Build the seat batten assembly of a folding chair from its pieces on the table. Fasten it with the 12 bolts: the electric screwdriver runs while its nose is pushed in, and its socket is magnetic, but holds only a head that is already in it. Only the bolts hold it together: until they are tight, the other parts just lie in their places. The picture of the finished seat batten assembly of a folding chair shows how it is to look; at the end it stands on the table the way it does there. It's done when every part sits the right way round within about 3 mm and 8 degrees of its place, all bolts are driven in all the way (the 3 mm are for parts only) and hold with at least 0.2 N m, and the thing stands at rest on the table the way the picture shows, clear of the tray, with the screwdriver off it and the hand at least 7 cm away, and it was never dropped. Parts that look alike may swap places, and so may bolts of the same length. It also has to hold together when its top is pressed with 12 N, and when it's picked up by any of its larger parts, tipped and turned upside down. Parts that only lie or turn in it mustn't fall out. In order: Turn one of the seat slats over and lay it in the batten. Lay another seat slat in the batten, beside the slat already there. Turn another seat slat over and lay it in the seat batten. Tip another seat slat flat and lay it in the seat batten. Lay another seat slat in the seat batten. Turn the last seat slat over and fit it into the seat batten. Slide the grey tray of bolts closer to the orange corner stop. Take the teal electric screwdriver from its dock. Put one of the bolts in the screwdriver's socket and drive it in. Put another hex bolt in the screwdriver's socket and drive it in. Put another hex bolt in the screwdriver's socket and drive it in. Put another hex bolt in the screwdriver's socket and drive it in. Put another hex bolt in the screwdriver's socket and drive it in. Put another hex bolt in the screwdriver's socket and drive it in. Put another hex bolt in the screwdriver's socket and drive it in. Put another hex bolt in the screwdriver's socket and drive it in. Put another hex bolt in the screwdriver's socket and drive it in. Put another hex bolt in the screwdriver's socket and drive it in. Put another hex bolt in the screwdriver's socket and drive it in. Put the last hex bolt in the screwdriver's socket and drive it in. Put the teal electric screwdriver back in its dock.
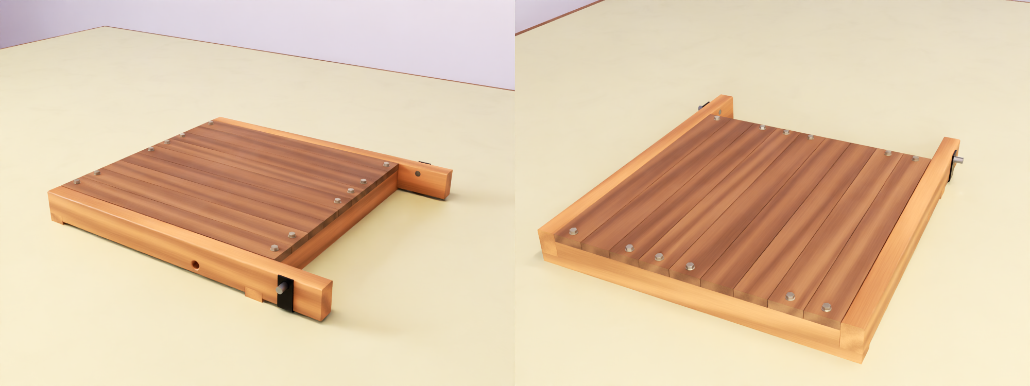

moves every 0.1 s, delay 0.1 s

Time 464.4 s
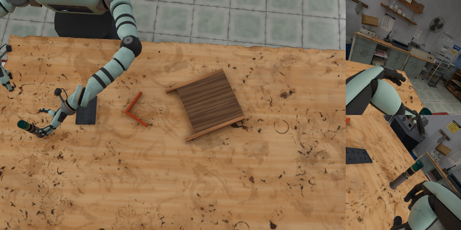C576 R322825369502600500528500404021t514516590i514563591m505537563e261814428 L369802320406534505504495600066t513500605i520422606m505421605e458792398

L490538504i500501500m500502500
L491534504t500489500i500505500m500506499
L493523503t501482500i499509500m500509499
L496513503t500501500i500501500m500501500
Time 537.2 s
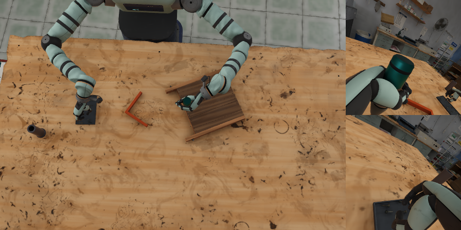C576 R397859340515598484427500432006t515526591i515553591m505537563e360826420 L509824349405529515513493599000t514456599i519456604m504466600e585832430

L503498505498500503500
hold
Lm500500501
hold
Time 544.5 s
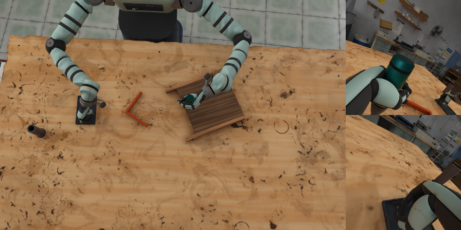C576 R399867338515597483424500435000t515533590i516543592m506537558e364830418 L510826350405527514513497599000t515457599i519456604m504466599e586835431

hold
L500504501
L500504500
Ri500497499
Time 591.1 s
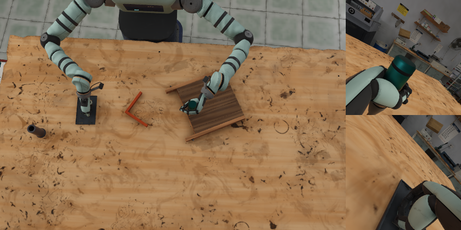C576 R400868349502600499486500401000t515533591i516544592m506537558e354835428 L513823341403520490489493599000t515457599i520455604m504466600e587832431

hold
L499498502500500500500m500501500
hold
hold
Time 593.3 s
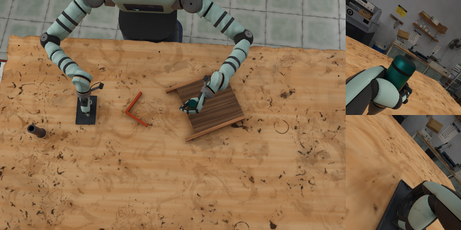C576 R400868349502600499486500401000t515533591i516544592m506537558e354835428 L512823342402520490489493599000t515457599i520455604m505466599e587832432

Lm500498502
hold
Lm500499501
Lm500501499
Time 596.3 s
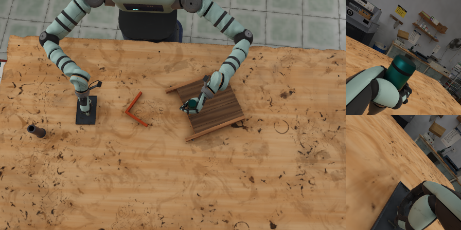C576 R399865350502600500497500400000t515533591i516544592m506537558e352834430 L513825342403521490489494599000t515457599i520455604m505465600e587833432

R497499502500482500500 Lm500502499
R497498501500482500500 L500503501
R497498501500481500500 Lm500501500
R497498501500481500500 Lm500498501
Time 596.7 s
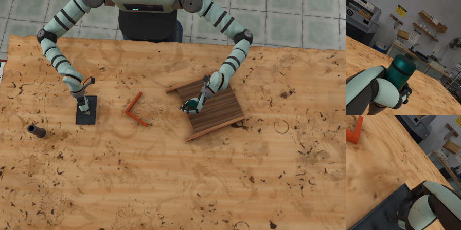C576 R397865350502600500525500403000t515533591i516544592m506537558e350834432 L513825342403521490489494599000t515457599i520455604m505466600e587833432

R497499501500482500500
R498499501500482499500 Lm500499501
R498498502500481500500 L499503500m500501499
R498498502500481500500 Lm500502499
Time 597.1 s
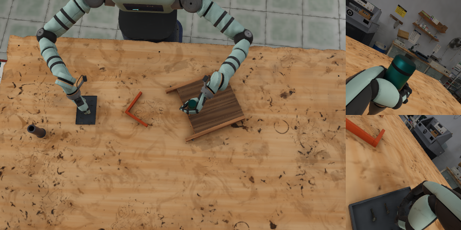C576 R396865350502600501552499414000t515533591i516544591m506537558e350834433 L512825342403521490489494599000t515457599i520455604m505465600e587833432

R497498502500482500500 L500503501m500501500
R497498502500482500500 Lm500498502
R497498501500481500500 Lm500498501
R497498501500481500500 L500503500m500499500
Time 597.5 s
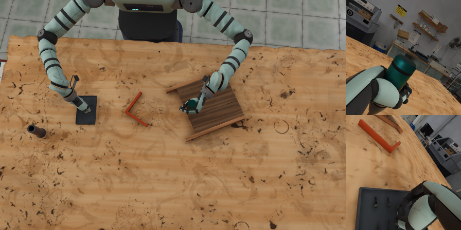C576 R395865350502600501574499433000t515533591i516544591m506537558e352835431 L512825342403521490489494599000t515457599i520455604m505465600e587833432

R497499502500482500500 Lm500502499
R496499502500482501500
R497499502500481501500 L500504501m500500501
R498499502500482500500 Lm500498501
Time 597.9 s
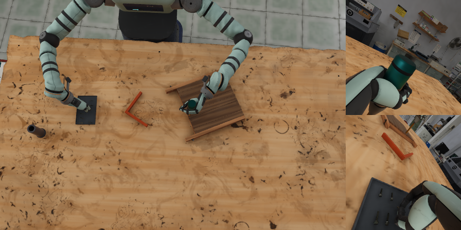C576 R393865351502600501590499457000t515533591i516544591m506537558e355835428 L512825342403521490489494599000t515457599i520455604m505466600e587833432

R497499502500482500500
R497499502500482500500 L500504500m500501499
R497498501500482501500 Lm500502499
R498498502501482501500 Lm500501500
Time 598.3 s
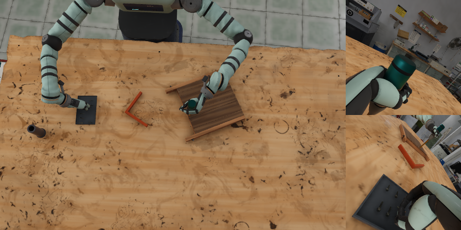C576 R392865351502600501599498484000t515533591i516543591m506537558e359833423 L512826342403521490489494599000t515457599i520455604m505465600e587833432

R498498502501482500500 L501504501m500498501
R498500501500485500500
R499504501500490501500 L500504501m500499500
R499506501500495501500 Lm500502499
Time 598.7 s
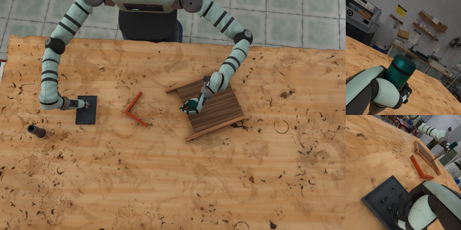C576 R391866352502600502600498508000t515533591i516543591m506537558e363832419 L513826342403521490489494599000t515457599i520455604m505464600e587833432

R500505500
R500504500t500501500i500499500 Lm500500501
R500504501500500500500t500500501i500499500 L499504500m500499501
Rt500498501i500500499 L499504499
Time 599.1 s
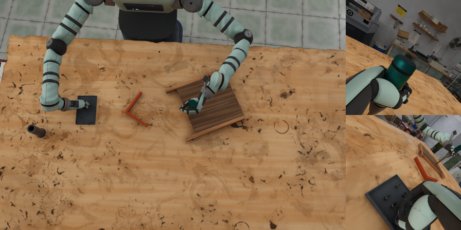C576 R391867352501600501599499511000t514534590i516545592m506537558e364832418 L513826342403521490489494599000t515457599i520455604m505465600e587834432

R499503500t501497502i500501499 Lm500501500
Rt501495502i500502499 Lm500501499
Rt501494502i500502499
Rt500489503i499506500m500500502 Lm500499501
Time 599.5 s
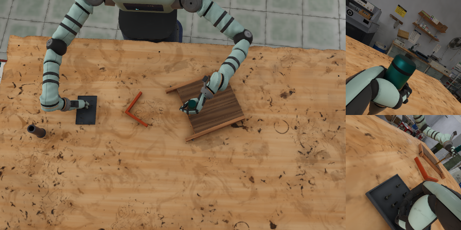C576 R391867352501600501599499512000t515534588i516546591m506537558e364832418 L513826342403521490489494599000t515457599i520455604m505465600e587834432

Rt500489503
Rt500489503m500499503
Rt500491503i500502500m500500502 Lm500501499
R500499501t500498501m499500502
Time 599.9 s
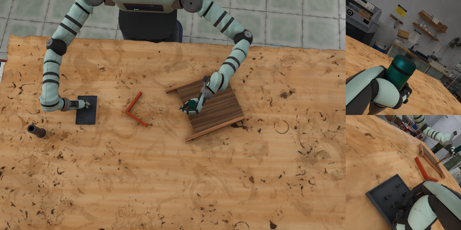C576 R391868352501600502599499512008t515523590i515552591m506536561e364833418 L512826342403521490489494599000t515457599i520455604m505465600e587834432

R500495501t500502500 L500503501
R500491501500501500500t500504500 Lm500499501
R500488501500503500500
R501488501500506500500t500502500 L500504501
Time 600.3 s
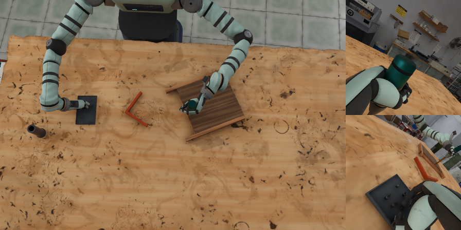C576 R390865352501600502599499510007t515525591i515552591m505536562e363831419 L512826342403521490489494599000t515457599i520455605m505465600e587834432

R501489501500510500500 Lm500501500
R500491501500514500500 Lm500502499
R500493501500517500500 Lt508485492m500501499
R500494501500518500500 L500505500m500499501
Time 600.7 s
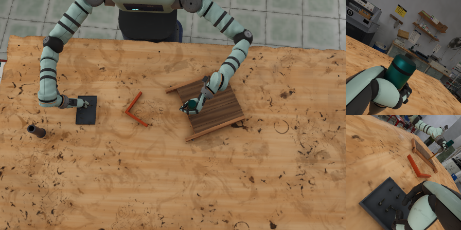C576 R390861352501600501600499493006t515526591i515552591m505536562e358831423 L513826342403521490489494599000t516457599i520455605m505465600e587834432

R500495502500518499500
R500495501500518499500 Lt508485491
R500495501500519500500 Lm500501499
R501495501500519500500 Lm500502498
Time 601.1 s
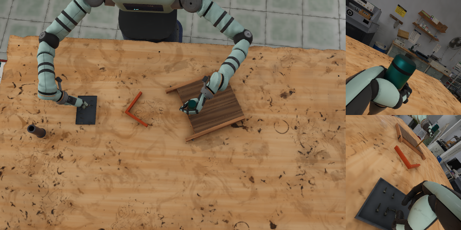C576 R390859352501600501594499465006t515526591i515552591m505536562e353831428 L513826342403522490489494599000t516457599i520455605m505465601e587834432

R501494500500518500500 Lm500501499
R500494500500518500500 Lm500499501
R500495501500518499500
R500495501500518500500
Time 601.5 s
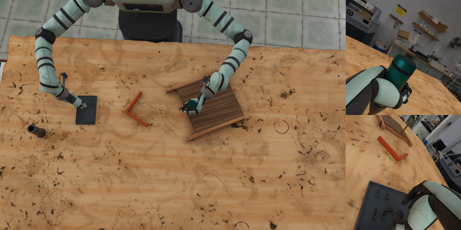C576 R390857353502600501580499440006t515526591i515552591m505536562e348830433 L513826342403522490489494599000t516457599i520455605m505465600e587834432

R500495500500519500500 Lt508485492m500501499
R500495501500519500500 Lm500502499
R500496501500518500500 Lm500501500
R500496501500518499500 Lm500499501
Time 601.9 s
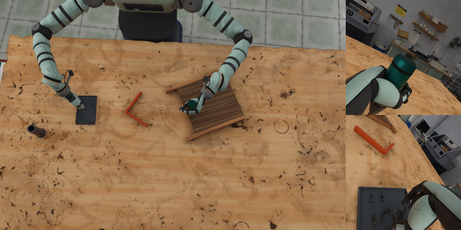C576 R389856353502600501559499419006t515526591i515552591m505536562e346827436 L513826342403522490489494599000t516457600i520455605m505465600e587834432

R499497502500518499500
R499498502500518499500
R499498502499519498500 Lm499502499
R499499502499518498500 Lm499502498
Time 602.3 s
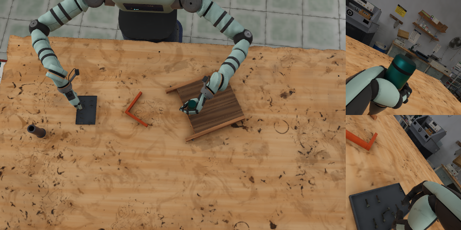C576 R389855354504600500534498406006t515526591i515552591m505536562e344825439 L513826342403522490489494599000t516457600i520455605m505464601e587834432

R498500502500518497500 Lm500505496
R499500501500518497500 Lm500508493
R500501501499518497500 Lm500507495
R500501501499518497500 Lt508485491i496520489m500501500
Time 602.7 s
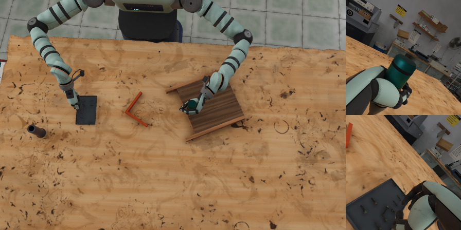C576 R388855355508600497506497400006t515526591i515552591m505536562e343823440 L512826342403522490489494599000t515457600i520455605m504469596e587834432

R500501501500518497500 Lm500497503
R500501501500519497500
R500502501499519497500 Li496520490m500501500
R500502501499518497500 Lm500502499
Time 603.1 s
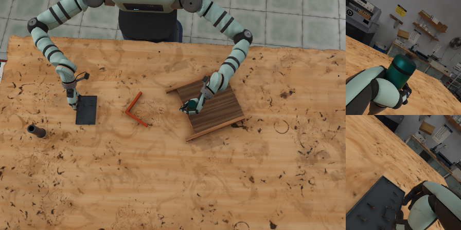C576 R388857355511599494477496403006t515526591i515552591m505536562e343823438 L513826342403522490489494599000t515457599i519455605m504466599e587834432

R500501501499518497500
R500501501499518497500 Li495521489m500501500
R501502501500518497500
R501501501500518498500
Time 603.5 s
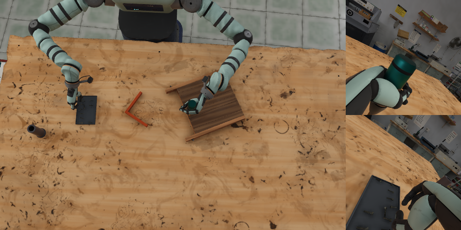C576 R388858356514598489451497413006t515526591i515552591m505536562e345824436 L513826342403522490489494599000t516457599i520455605m504467599e587834432

R500501501500518498500
R500501501499517497500
R500501501499514498500 Lt507485492
R500501501500511499500
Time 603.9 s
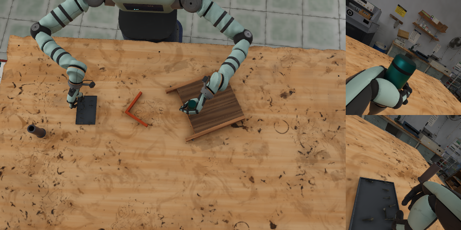C576 R388859356515598484430499429006t515526591i515552591m505536562e348824433 L513826342403522490489494599000t516457599i520455605m504467599e587834432

R501500500500508499500 Lm500501499
R501499500500504499500 Lt507485491
hold
hold
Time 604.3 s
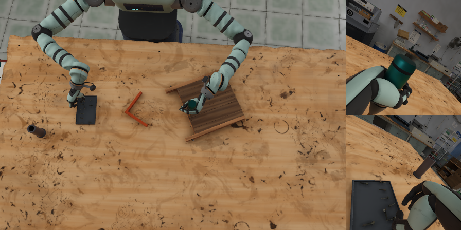C576 R388859356514597483423500436006t515526591i515552591m505536562e348824431 L513826342403522490489494599000t516457599i520455605m504467599e587834432

Lm500500501
hold
hold
Lm500501499
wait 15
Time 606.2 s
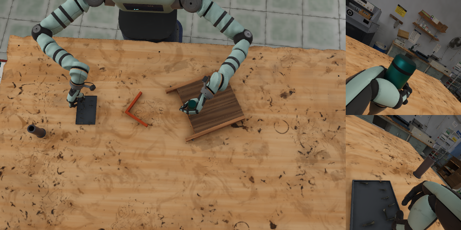C576 R388859356514597483423500436006t515526591i515552591m505536562e348824431 L513826342403522490489494599000t515457599i519455605m504466599e587834432

hold
Li495521488m500500501
hold
Li495521489
Li496520489m500501499
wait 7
Lt507485492
hold
hold
hold
Lt507485491
hold
hold
hold
hold
hold
hold
Rt500499500 Lm500499500
R503502499500504500500t500500499i500499500 L499503500
R506507498500509500500t500501499i500498499m500500499 L499500499502500501500t507485492
R508511496500512501500m500500498 L497499494505500499500
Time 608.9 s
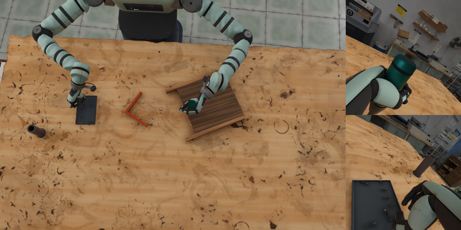C576 R390862355513597482418500443005t515526590i515551591m505536561e350825429 L512826341403523491489492599000t514457599i519455604m504466599e587833431

R510513496500513500500 L493500489510500496500m500500501
R508512498500510500500t500501500i500499500m500500498 L491503485514500494500i497520490
R503511500 L490505483516500492500
R500508501500501500500m500500498 L489506483516499491500
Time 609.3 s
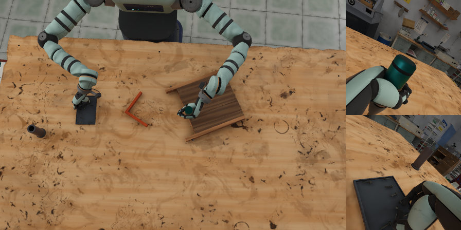C576 R392867354510598480412500453003t515527590i515550591m505536559e355828425 L509827335405532496488475596000t514457599i519455605m504466600e581826423

R500505501t500500501i500501501m500500503 L489508483516499491500
Rt500504500i500496501 L490510483517499491500
L491511484516500491500
Rt500504500i501495500 L493509487513500492500
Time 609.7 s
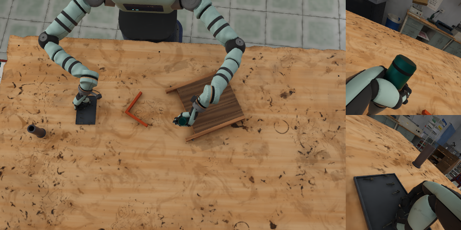C576 R392868354510598481412500453000t515530590i515548592m505536562e355829425 L504832327411545506483454587000t514457599i519455605m504466600e570818411

Rt500503500i501495500 L494504491509499494500
R500496502t500503500i501495500 L497497496505498496500
Rt500503500i500497500 L499489501502498499500
R500500501t500499500i500499500 L498485507502495501500
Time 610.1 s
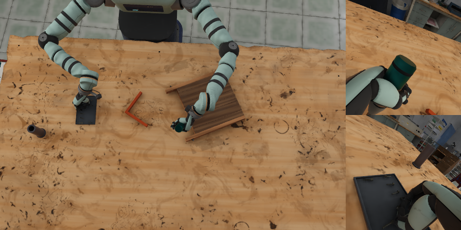C576 R392868354510598481412500453000t515533591i516543592m505536562e355828425 L503831325413548509478446581000t514457599i519455605m504466600e565814407

Rt500500499i500498499m500500499 L496485512504490502500
R500500502m500500498 L495486516506486504500
Rt500502499i500498499 L495486518507484505500
R500498501m500500498 L495486519507484505500
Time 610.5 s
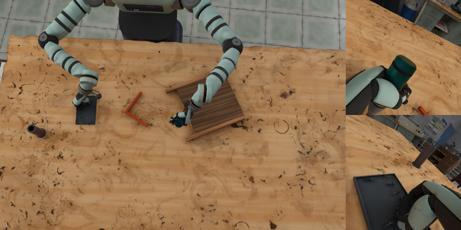C576 R392868354511598481412500453000t515532590i516543592m505536560e355829425 L501826330410543495467439572000t514457599i519455605m504466600e570812411

R500497501 L495485519508484505500
R500495501m500501498 L494485519508484505500
R500495501 L493485520508484504500
R500496501m500500499 L493486520508484504500
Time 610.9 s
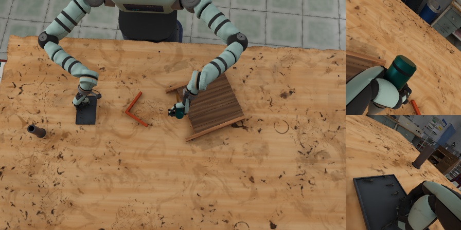C576 R392867354511598481412500453000t515532590i516543592m505537558e355828425 L498820338410538477456428554000t514457599i519455605m504466600e574808414

L493487519507484505500
L493487519508485505500
L492486519508485505500
L492485519508484505500
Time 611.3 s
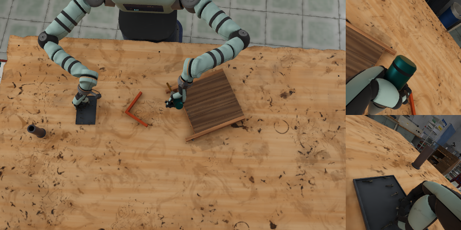C576 R392867354510598481412500453000t515532590i516543592m505537558e355828425 L495815345415534459451420534000t514457599i519455605m504466600e575804416

L493486519508484504500
L493486519508484504500
L492485518508484505500
L491485518508484505500
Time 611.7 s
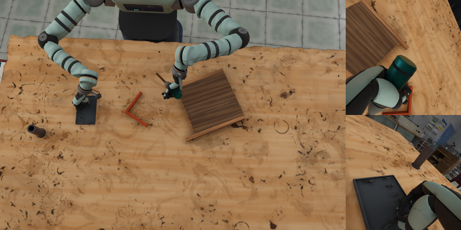C576 R392867354510598481412500453000t515532590i516543592m505537558e355828425 L493809353425533443452413512000t514457599i519455605m504466600e573799414

L491485518508484505500i497520489
L492485518508484505500
L492485519508484504500
L492485519509484504500i496520489
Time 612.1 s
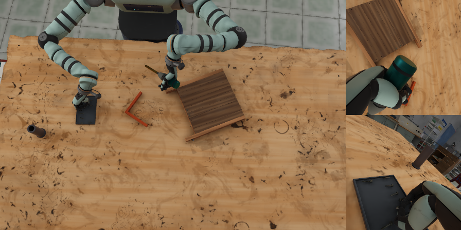C576 R392867354510598481412500453000t515532590i516543592m505537558e355828425 L490803360439535429459409491000t514457599i519456604m504466600e568793412

L492485519509484505500e484491492
L494487516507486504500
L495490512505489503500
L497494507504494502500
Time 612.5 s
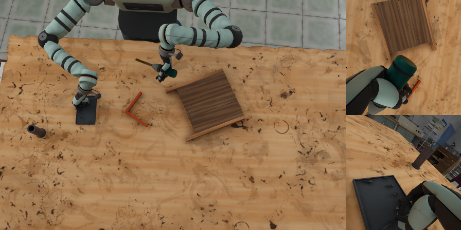C576 R392867354511598481412500453000t515532590i516543592m505537558e355827425 L487798367453539421469409474000t514457599i520456604m504466600e562789410

L499496503502498501500
hold
hold
hold
Lt508485491
